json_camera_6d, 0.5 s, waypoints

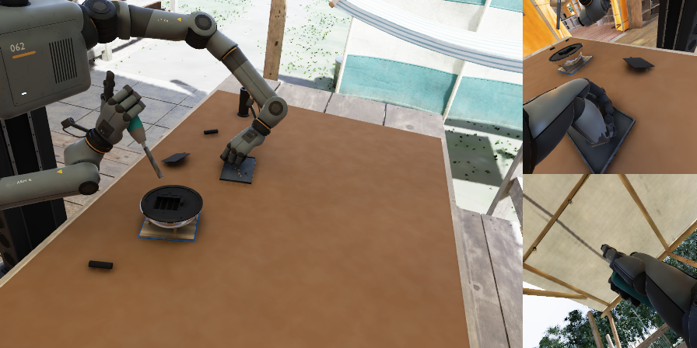R -285 -196 991, 62 -67 39, 36 -20 -91, 0, tips 72 93 78, 24 42 88, 6 35 81, -12 32 76. L -96 -39 1343, -34 67 66, 59 -39 71, 0, tips 17 -37 107, 24 -53 108, 6 -44 68, -13 -40 60. Base. Camera 1478, 10 -83 -55
{"right": {"position": [-0.285, -0.196, 0.991], "rotation": [-0.692, -0.712, -0.120, 0.361, -0.197, -0.911], "gripper": 0.000, "thumb": [0.072, 0.093, 0.078], "index": [0.024, 0.042, 0.088], "middle": [0.006, 0.035, 0.081], "ring": [-0.012, 0.032, 0.076]}, "left": {"position": [-0.096, -0.039, 1.343], "rotation": [-0.732, -0.631, 0.257, 0.588, -0.394, 0.706], "gripper": 0.000, "thumb": [0.017, -0.037, 0.107], "index": [0.024, -0.053, 0.108], "middle": [0.006, -0.044, 0.068], "ring": [-0.013, -0.040, 0.060]}, "base": [0.000, 0.000, 0.000]}

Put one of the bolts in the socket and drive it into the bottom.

{"right": {"position": [-0.286, -0.197, 0.991], "rotation": [-0.692, -0.712, -0.116, 0.362, -0.203, -0.910], "gripper": 0.000, "thumb": [0.067, 0.095, 0.079], "index": [0.024, 0.042, 0.080], "middle": [0.006, 0.036, 0.075], "ring": [-0.012, 0.032, 0.071]}, "left": {"position": [-0.096, -0.041, 1.342], "rotation": [-0.732, -0.631, 0.257, 0.588, -0.394, 0.707], "gripper": 0.000, "thumb": [0.018, -0.041, 0.106], "index": [0.024, -0.050, 0.107], "middle": [0.006, -0.045, 0.065], "ring": [-0.013, -0.042, 0.058]}, "base": [0.000, 0.000, 0.000]}
